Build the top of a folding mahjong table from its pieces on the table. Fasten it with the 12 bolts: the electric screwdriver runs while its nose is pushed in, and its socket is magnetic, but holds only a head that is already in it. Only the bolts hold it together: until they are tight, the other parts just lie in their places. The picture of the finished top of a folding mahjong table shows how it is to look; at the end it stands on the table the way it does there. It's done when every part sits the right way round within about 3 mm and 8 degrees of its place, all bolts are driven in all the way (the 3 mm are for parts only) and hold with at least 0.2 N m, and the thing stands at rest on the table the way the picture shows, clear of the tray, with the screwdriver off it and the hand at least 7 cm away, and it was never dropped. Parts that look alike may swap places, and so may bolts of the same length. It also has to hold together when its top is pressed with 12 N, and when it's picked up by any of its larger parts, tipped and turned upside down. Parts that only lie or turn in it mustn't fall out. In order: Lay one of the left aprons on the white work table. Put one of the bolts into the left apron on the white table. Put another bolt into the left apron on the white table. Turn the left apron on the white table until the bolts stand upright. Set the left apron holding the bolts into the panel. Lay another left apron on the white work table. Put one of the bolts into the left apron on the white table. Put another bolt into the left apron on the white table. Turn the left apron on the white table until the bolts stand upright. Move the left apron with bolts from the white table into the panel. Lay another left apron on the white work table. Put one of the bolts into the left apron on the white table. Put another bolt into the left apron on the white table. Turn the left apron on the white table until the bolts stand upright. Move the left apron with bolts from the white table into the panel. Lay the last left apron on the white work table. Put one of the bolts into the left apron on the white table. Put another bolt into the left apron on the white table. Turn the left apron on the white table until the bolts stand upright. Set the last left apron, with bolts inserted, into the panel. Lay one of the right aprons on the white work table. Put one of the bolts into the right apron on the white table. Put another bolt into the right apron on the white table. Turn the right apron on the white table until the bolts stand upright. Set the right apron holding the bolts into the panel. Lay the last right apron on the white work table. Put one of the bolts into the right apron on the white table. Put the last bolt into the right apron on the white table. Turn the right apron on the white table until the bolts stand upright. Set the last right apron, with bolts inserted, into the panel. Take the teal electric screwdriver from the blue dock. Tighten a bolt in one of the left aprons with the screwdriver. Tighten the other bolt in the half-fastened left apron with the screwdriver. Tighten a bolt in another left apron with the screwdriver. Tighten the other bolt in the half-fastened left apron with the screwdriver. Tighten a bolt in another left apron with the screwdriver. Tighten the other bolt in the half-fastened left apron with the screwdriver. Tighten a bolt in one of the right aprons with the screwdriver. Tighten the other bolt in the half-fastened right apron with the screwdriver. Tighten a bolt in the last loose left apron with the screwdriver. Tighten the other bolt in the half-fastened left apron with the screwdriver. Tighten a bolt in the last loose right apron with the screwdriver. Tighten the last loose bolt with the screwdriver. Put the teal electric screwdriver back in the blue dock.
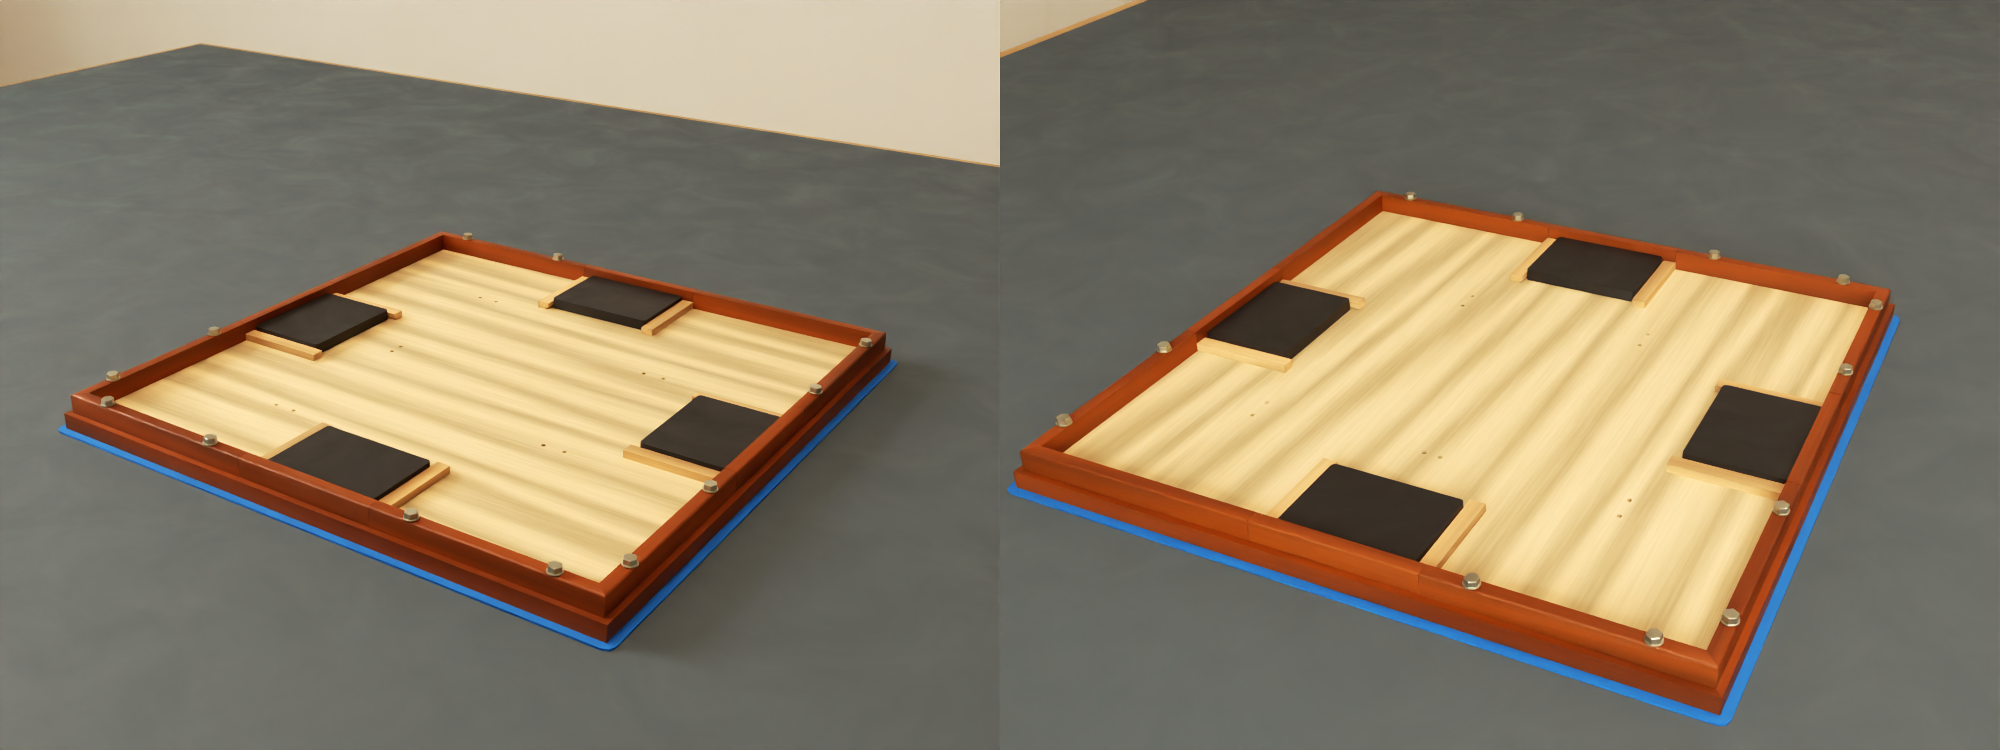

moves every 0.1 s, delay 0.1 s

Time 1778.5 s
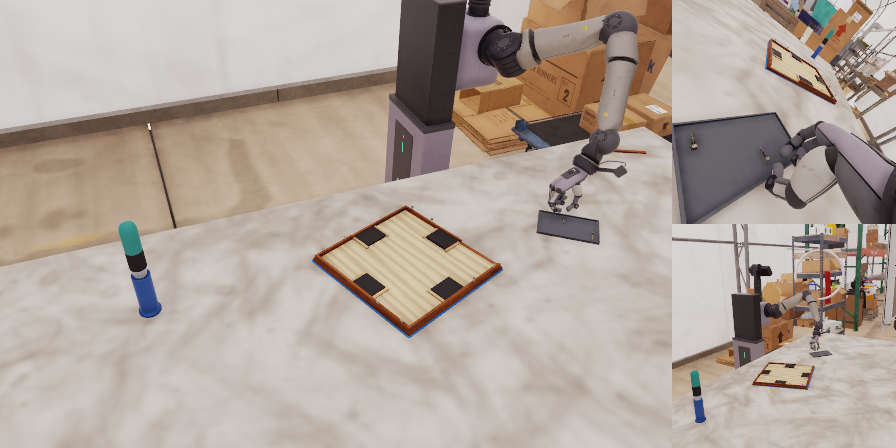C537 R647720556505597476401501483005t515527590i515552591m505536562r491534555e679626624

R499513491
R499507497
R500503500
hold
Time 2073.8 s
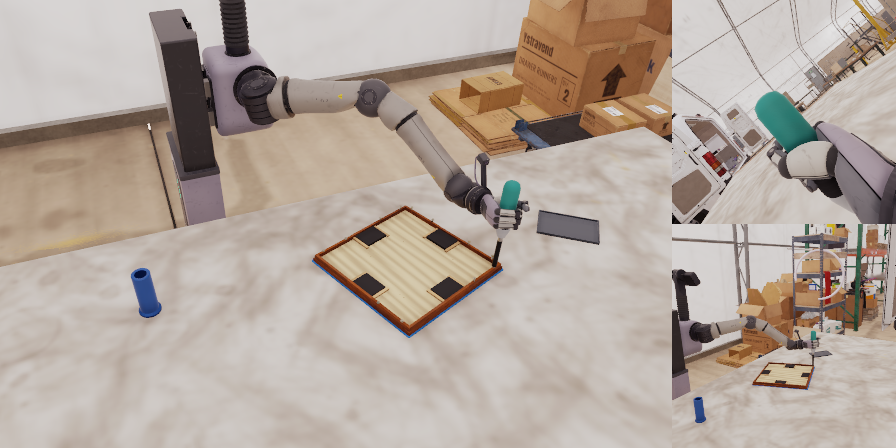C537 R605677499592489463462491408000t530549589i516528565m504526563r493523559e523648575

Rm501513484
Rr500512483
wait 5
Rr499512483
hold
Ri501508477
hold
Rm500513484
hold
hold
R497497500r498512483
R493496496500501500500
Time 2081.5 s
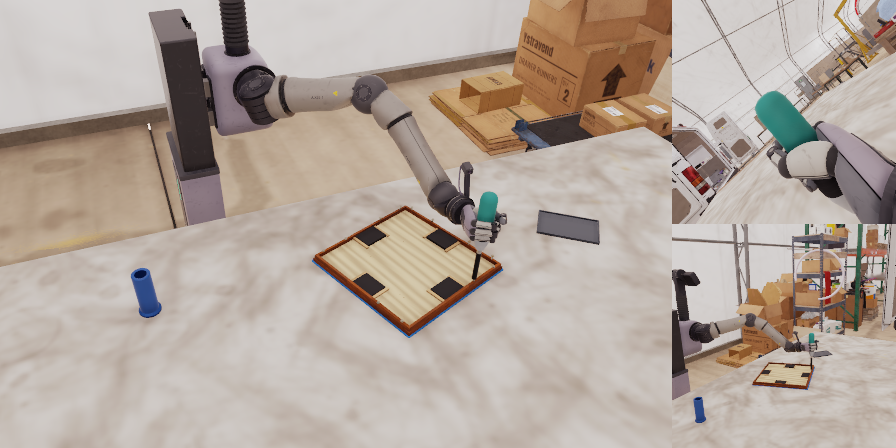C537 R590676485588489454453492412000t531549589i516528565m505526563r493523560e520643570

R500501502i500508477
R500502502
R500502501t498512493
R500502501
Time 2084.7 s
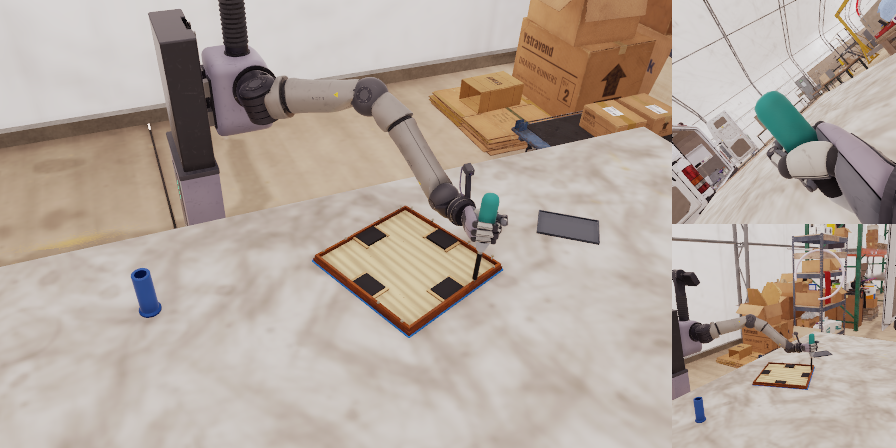C537 R591677486588490454453491412000t530549589i516528565m504526563r493523560e521645571

R499505500m500513484
Rt497512493
hold
hold
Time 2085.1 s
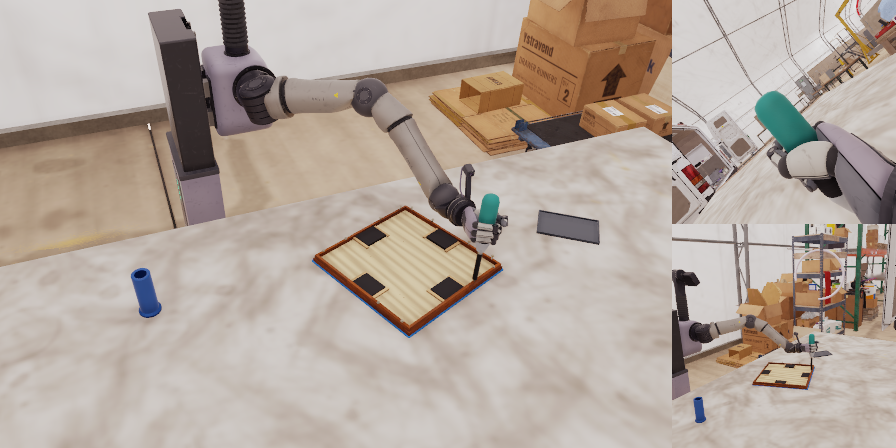C537 R591677486588490454453491412000t530549589i516528565m504526563r493523560e521646571

R498505500
Rm501513484r499512482
hold
R499505500t498512493i500508477
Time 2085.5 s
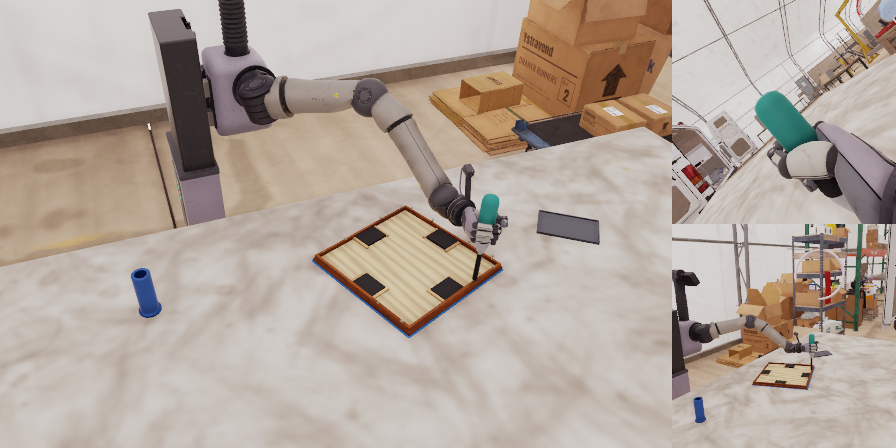C537 R591678486588490454453491412000t530549589i516528565m505526563r493523560e521646571

hold
hold
hold
R499505500t499511493m500513484
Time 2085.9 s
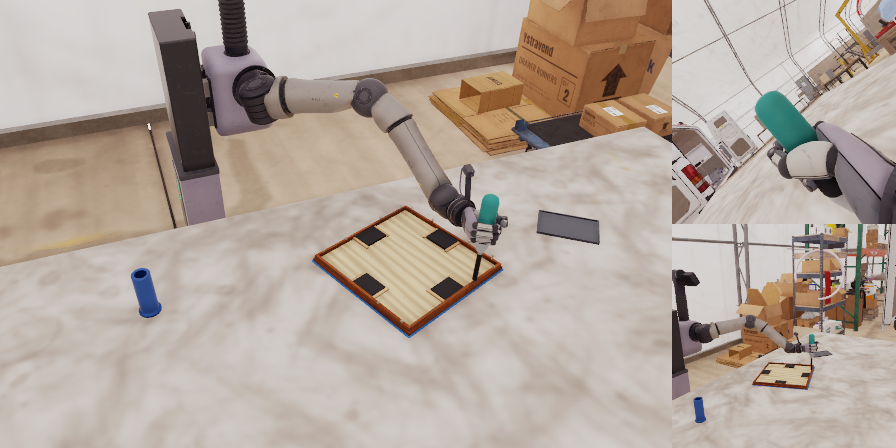C537 R591678486588490454453491412000t530549589i516528565m505526563r493523560e521646571

hold
hold
R498505500
hold
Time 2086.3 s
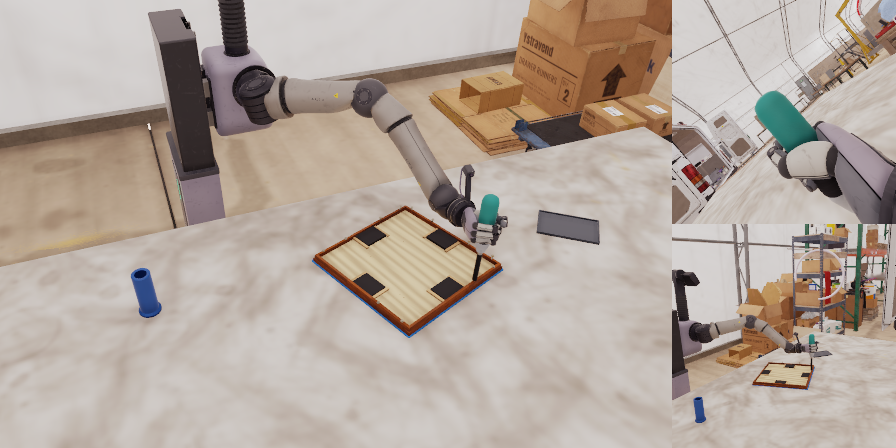C537 R591678486588490454453491412000t530550588i516528565m505526563r493523560e521646571

Rt498511494
R499505500m499513484r499512482
hold
hold
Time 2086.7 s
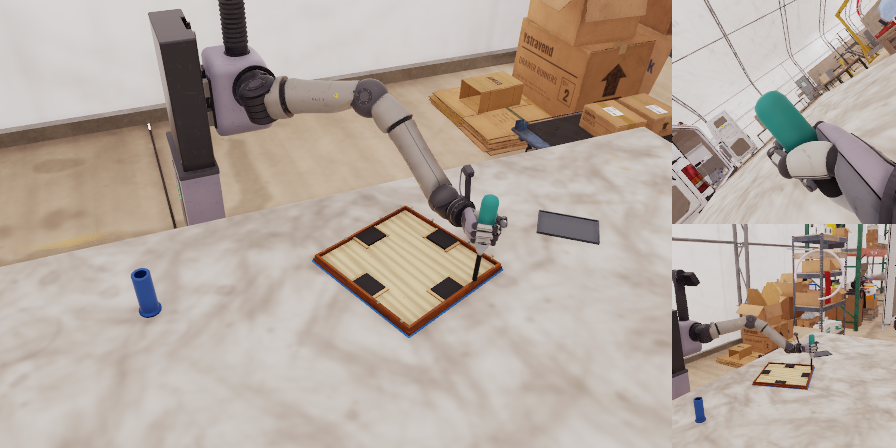C537 R591678486588490454453491412000t530550588i516528565m505526563r493523560e521646571

hold
hold
R498505500
hold
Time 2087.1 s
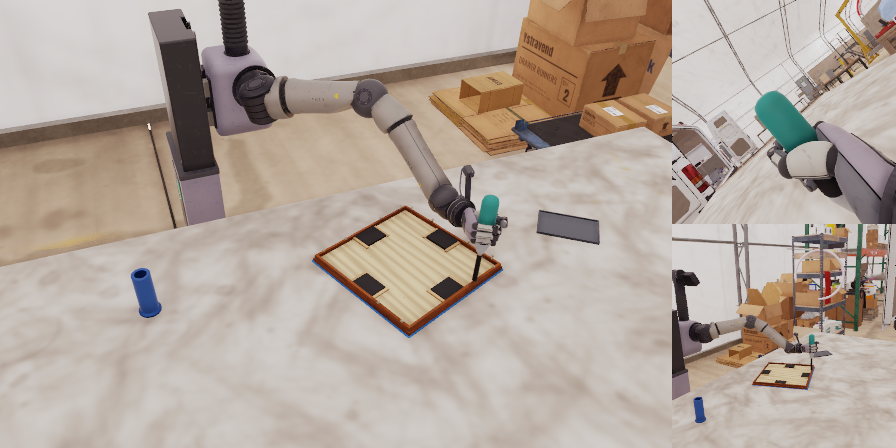C537 R591678486588490454453491412000t530549588i516528565m504526563r493523560e521646571

Rm500513484
R499505500
hold
hold
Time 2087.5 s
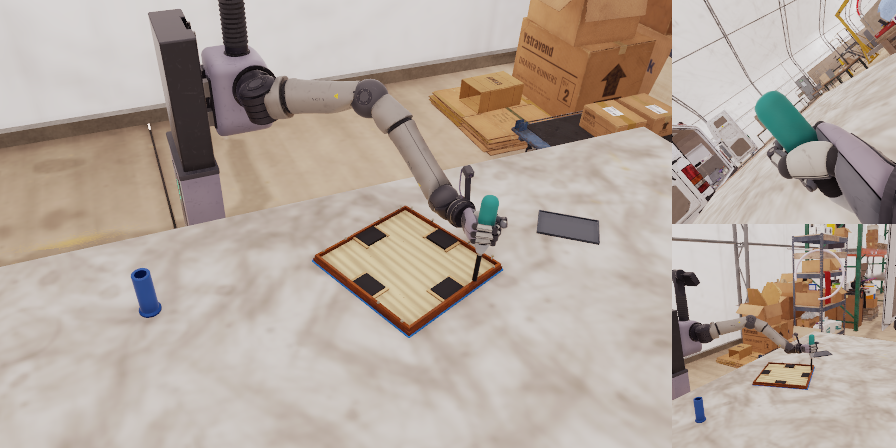C537 R591678486588490454453491412000t530549588i516528565m504526563r493523560e521647571

R499505500i501508477
hold
R498505500
hold
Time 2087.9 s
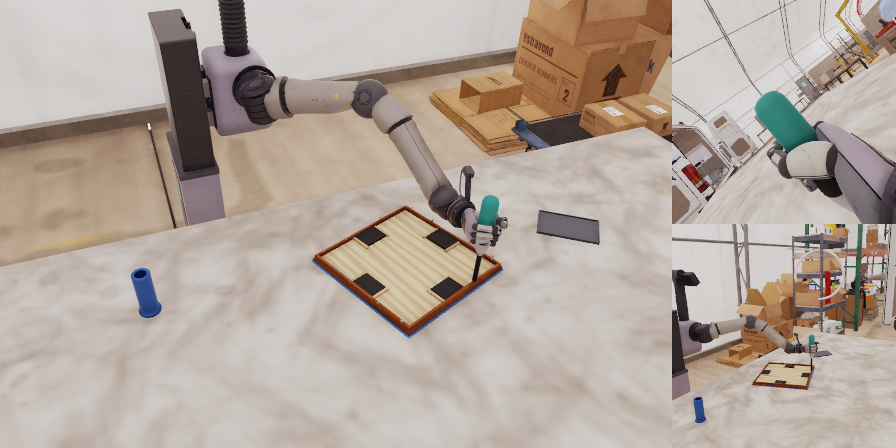C537 R591679486588490454453491412000t530549588i516528565m504526563r493523560e521647571

R498505500m501513484
R499505500
hold
R499505500
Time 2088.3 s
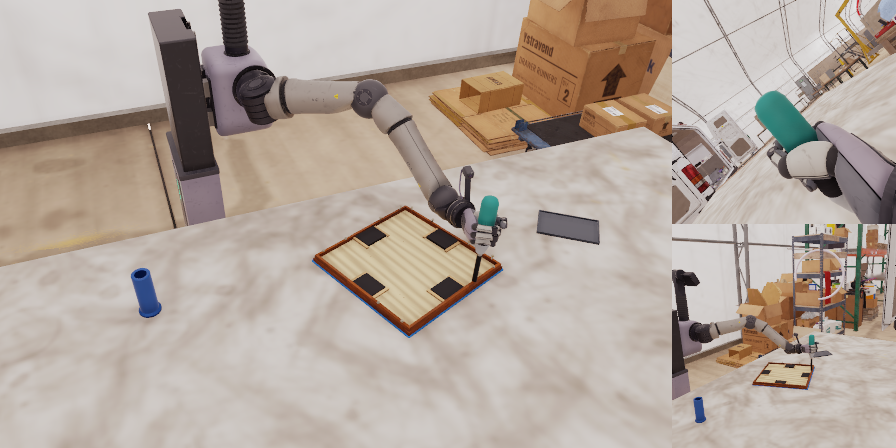C537 R591679486588490454453491412000t530549588i516528565m505526563r493523560e521647571

hold
Rm500513484
hold
hold
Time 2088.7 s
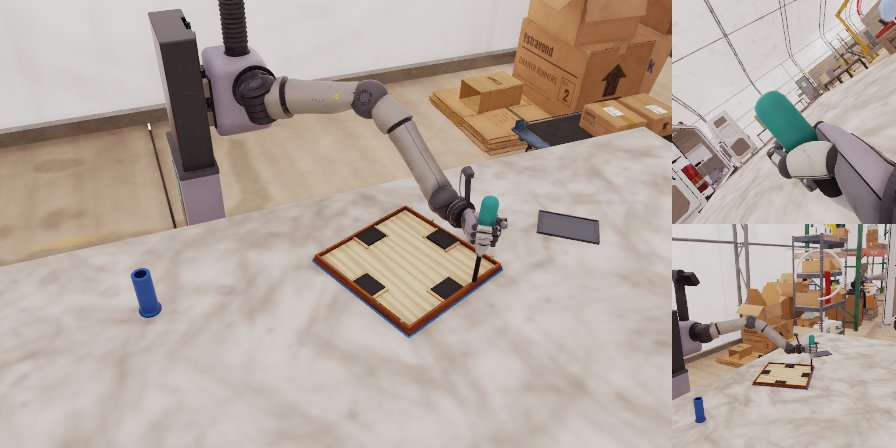C537 R591679486588490454453491412000t530549588i516528565m505526563r493523560e521647571

hold
Ri500508477e471487442
R499505500m499513484
hold
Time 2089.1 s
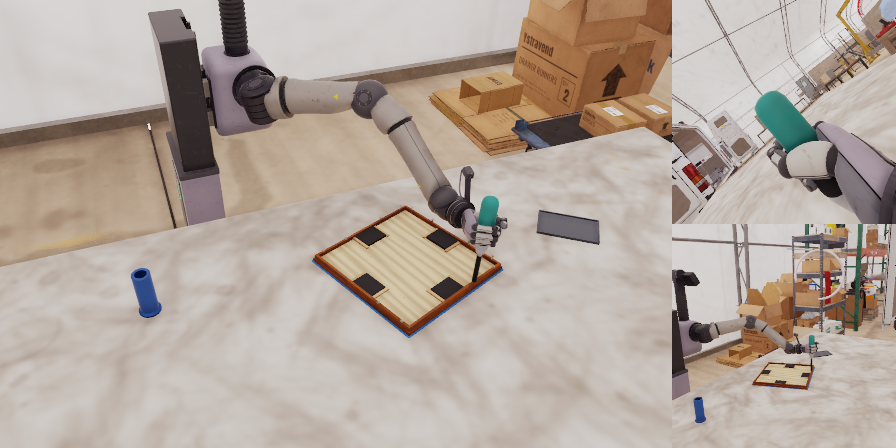C537 R591679486588491454453490412000t530549588i516528565m505526563r493523560e516643561

Rr499512482
R500507502
R499506501
hold
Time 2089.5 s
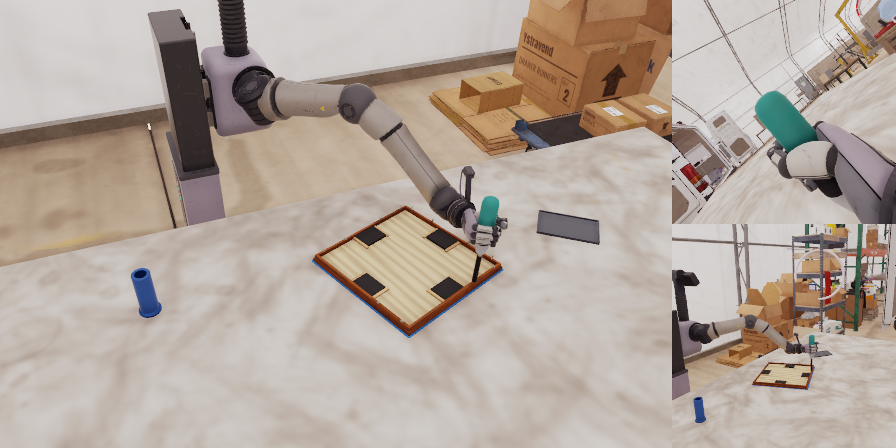C537 R591679486588490454453491412000t530549588i516528565m504526563r493523560e514643556

hold
hold
Rm500513484
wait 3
R499505501e498504495
R499502501
R498499500
